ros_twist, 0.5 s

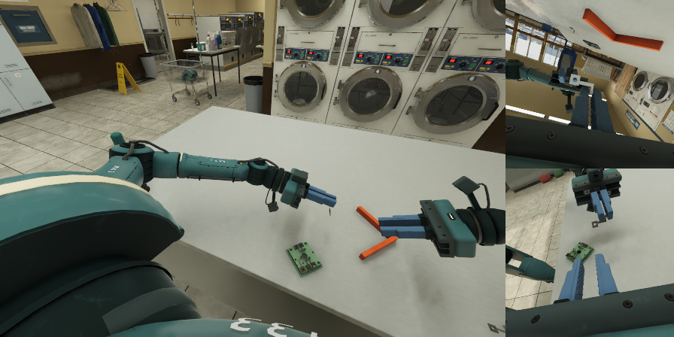R 483 -11 142, -31 84 -44, 95 30 -9, 18. L 488 116 136, 31 -94 -17, 94 33 -12, 6. Base. Head 39 38. Camera 96 55 506, 61 50 -61, 64 -77 0

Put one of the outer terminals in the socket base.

right_twist: {linear: {x: 0.000, y: 0.000, z: 0.000}, angular: {x: 0.00, y: 0.00, z: 0.00}}
right_gripper: {position: 0.018}
left_twist: {linear: {x: 0.008, y: -0.143, z: 0.022}, angular: {x: -0.14, y: -0.11, z: -0.01}}
left_gripper: {position: 0.007}
cmd_vel: {linear: {x: 0.000, y: 0.000}, angular: {z: 0.000}}
head: {pan: 0.00, tilt: 0.00}
